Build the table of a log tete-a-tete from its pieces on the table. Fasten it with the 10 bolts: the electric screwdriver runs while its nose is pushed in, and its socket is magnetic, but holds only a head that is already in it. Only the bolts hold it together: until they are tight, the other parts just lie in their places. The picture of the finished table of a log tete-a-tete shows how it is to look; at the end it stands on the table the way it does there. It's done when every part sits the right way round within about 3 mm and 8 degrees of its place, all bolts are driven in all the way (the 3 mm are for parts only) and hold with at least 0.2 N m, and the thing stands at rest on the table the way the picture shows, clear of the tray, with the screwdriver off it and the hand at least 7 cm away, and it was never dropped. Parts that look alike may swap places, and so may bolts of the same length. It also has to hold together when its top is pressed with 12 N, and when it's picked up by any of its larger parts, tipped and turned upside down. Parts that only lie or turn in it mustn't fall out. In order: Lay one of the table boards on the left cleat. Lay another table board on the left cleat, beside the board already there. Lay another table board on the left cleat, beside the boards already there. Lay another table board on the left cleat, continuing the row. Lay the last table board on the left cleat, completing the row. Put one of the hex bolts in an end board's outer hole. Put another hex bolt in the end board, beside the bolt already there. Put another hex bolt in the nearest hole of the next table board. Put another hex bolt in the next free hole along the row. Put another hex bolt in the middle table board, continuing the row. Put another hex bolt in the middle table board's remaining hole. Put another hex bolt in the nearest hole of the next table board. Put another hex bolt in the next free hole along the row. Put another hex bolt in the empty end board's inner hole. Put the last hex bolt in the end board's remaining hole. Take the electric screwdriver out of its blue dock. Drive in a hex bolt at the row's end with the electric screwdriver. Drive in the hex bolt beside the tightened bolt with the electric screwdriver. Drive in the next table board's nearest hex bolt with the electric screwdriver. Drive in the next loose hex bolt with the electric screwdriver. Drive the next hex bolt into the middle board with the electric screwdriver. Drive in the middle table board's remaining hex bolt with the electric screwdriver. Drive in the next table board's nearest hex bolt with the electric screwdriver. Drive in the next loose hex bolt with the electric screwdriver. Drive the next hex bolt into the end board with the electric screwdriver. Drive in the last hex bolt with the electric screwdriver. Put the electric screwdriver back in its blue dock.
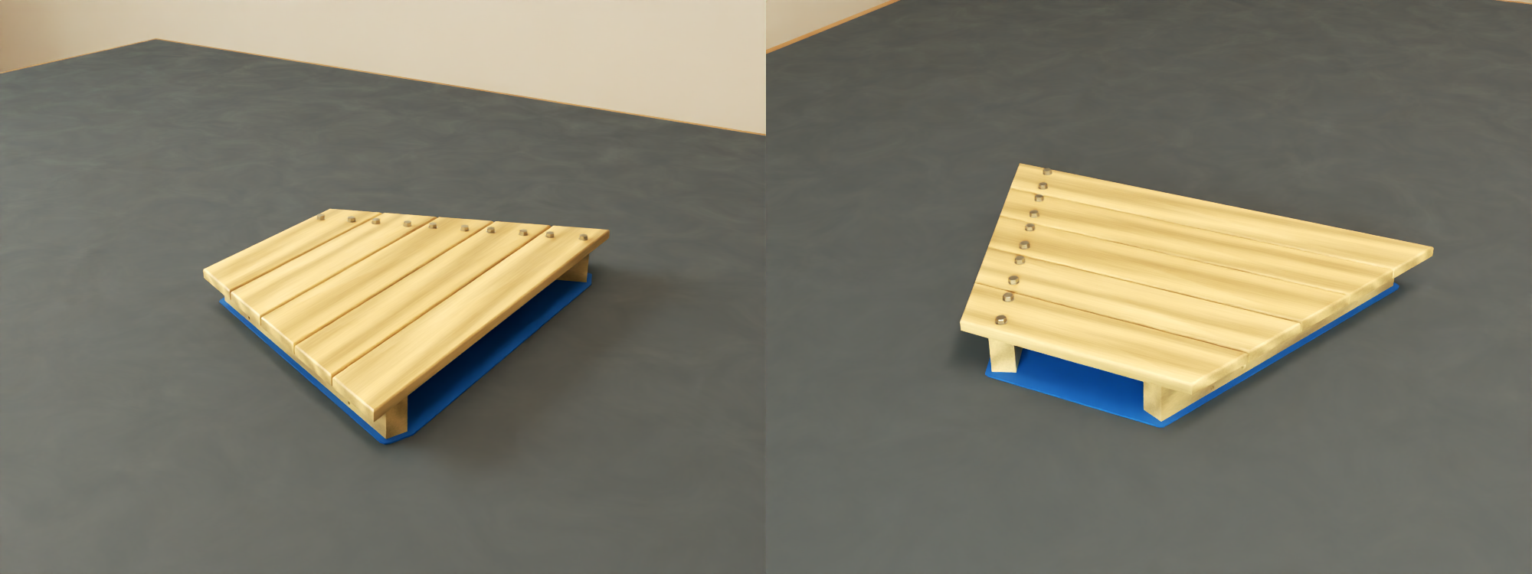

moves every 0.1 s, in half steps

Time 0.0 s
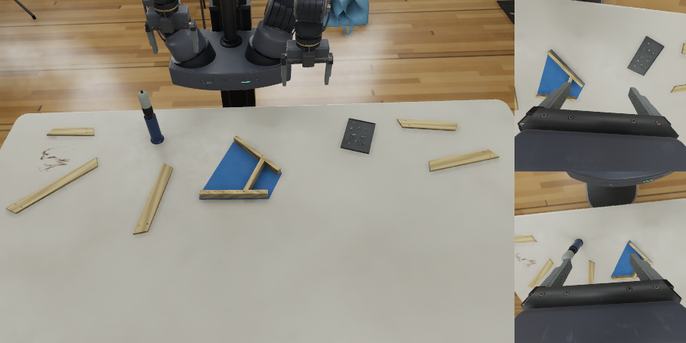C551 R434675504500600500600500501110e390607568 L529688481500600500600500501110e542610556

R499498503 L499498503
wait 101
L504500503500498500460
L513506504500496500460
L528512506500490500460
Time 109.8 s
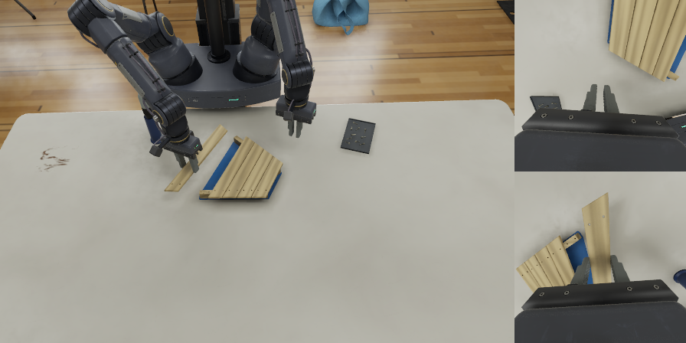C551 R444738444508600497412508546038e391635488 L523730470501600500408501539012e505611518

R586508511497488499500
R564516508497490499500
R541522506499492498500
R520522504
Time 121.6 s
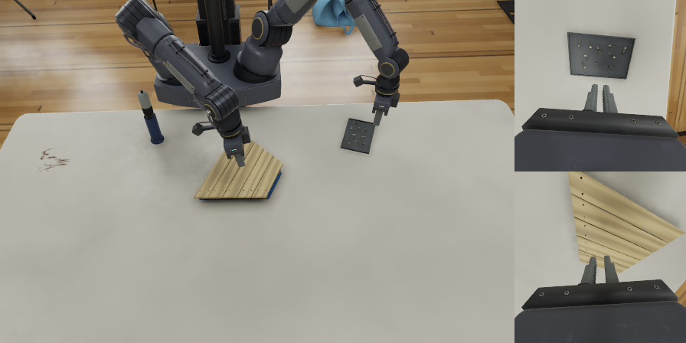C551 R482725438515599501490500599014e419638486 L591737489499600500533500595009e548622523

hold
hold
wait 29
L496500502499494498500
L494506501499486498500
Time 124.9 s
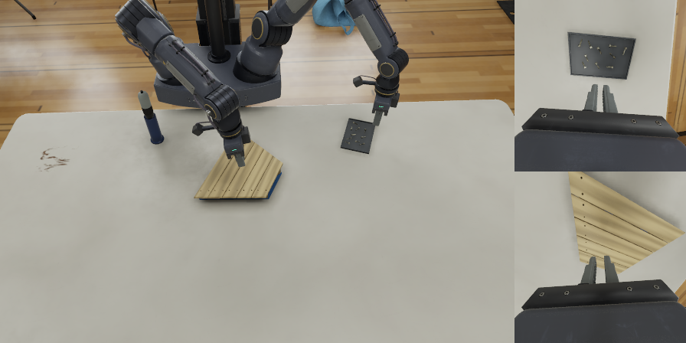C551 R482725438515599501489500599014e419638486 L591737489499600500532500595009e548622523

L489516501500470500500
L483528502500450500500
L477534503500440500500
L477536503499438498500
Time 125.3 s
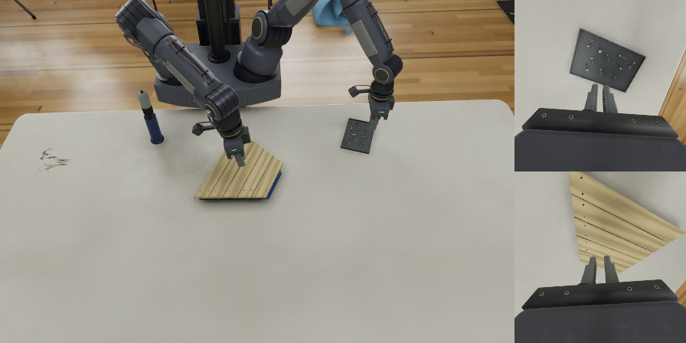C551 R482725438515599501489500599014e419638486 L588742489500600500499500600009e547623519

L481530503499448498500
L487520502499464498500
L493508504500482500500
L495500503500494500500
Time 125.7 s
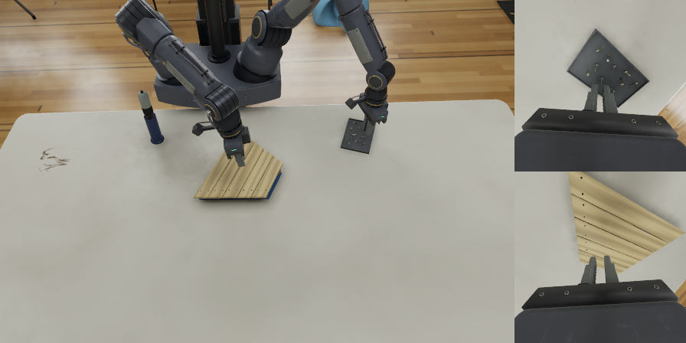C551 R482725438515599501489500599014e419638486 L585747489500600500471500596009e546625515

hold
L498498501
hold
hold
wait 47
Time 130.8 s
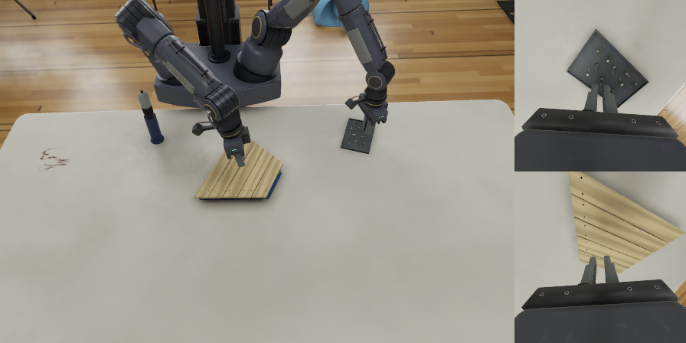C551 R482725438515599501489500599014e419638486 L585747489500600500471500596009e546625515

L499502503
L499506503
L499508503
L498506501
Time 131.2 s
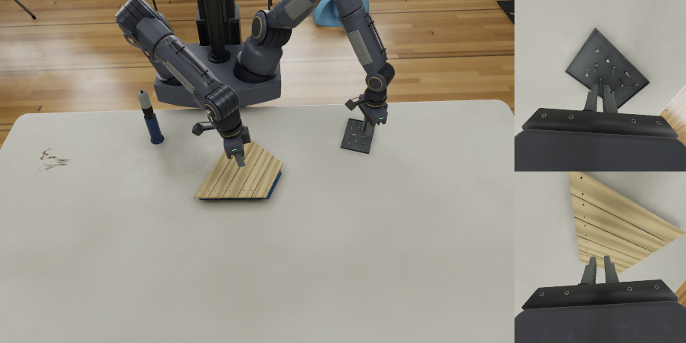C551 R482725438515599501489500599014e419638486 L585749489500600500471500596009e547626514

L498506501
L498506501
L499506503
L499506503
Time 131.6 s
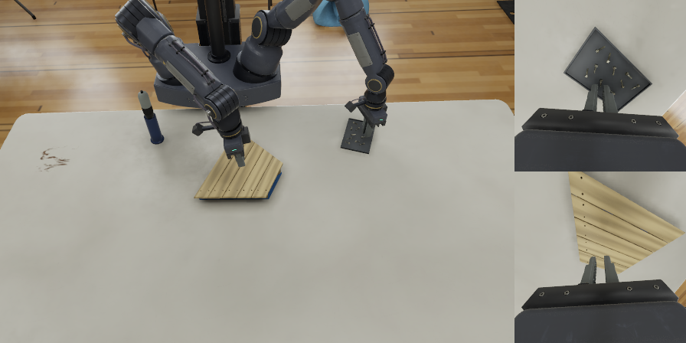C551 R482725438515599501489500599014e419638486 L585751489500600500471500596009e547627513

L498506501
L498506501
L499506503
L499504503
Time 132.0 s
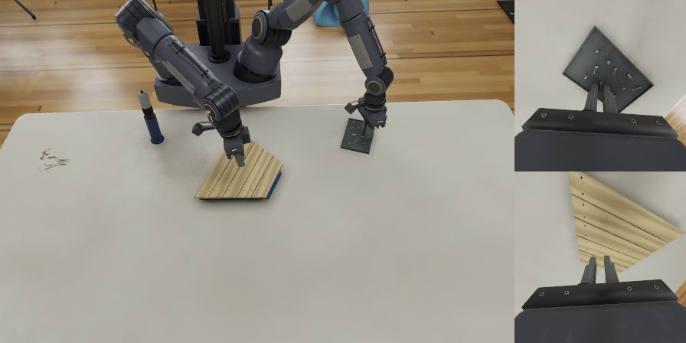C551 R482725438515599501489500599014e419638486 L585752489500600500471500596009e548628512

L498504501
L498502501
L498502501
L499502503
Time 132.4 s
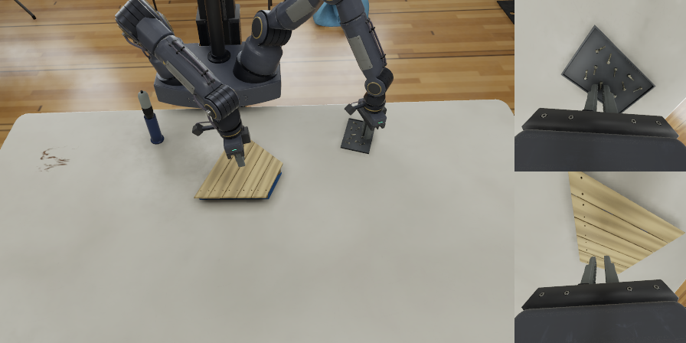C551 R482725438515599501489500599014e419638486 L585753489500600500471500596009e548629512

L499502503
L498502501
L498502501
L498502501
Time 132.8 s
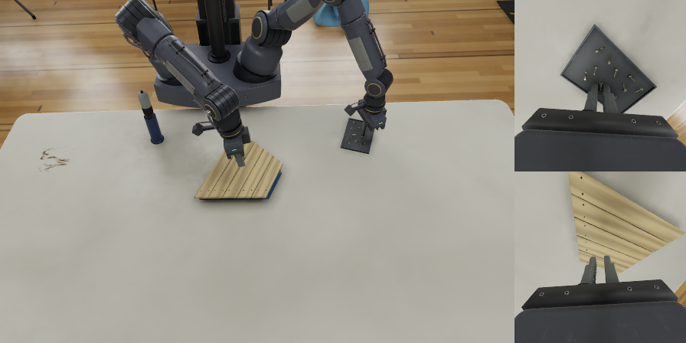C551 R482725438515599501489500599014e419638486 L585754489500600500471500596009e549629511

L499502503
L498498501
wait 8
L497498504500500500491
hold
hold
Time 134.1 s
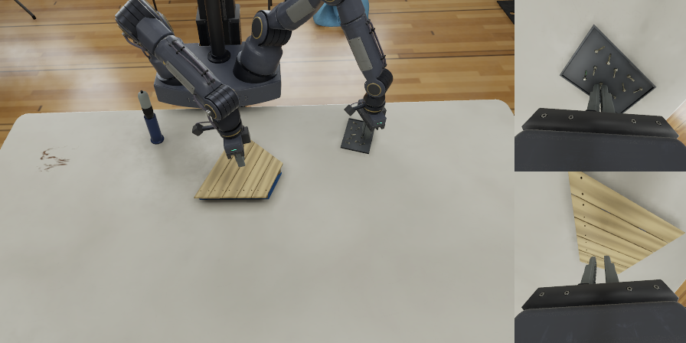C551 R482725438515599501489500599014e419638486 L585754490500600500471500596002e549629512

L498500501
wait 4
L498498501
L498490501
L498478501
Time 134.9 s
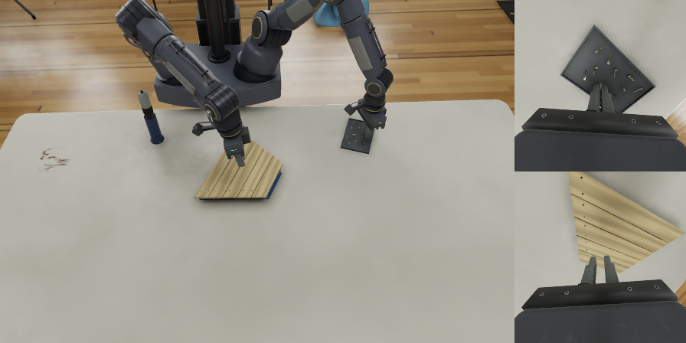C551 R482725438515599501489500599014e419638486 L585753490500600500471500596002e549629512

L496462500
L489452496499500503500
L475452490498500510500
L456456480498502519500
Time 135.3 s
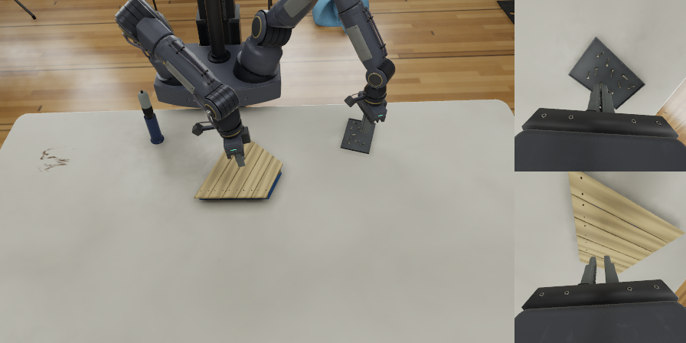C551 R482725438515599501489500599014e419638486 L583745488497600499471500596002e545624516

L433470464496504529500
L415482455496506536500
L405488454493506539500
L401490449492506542500
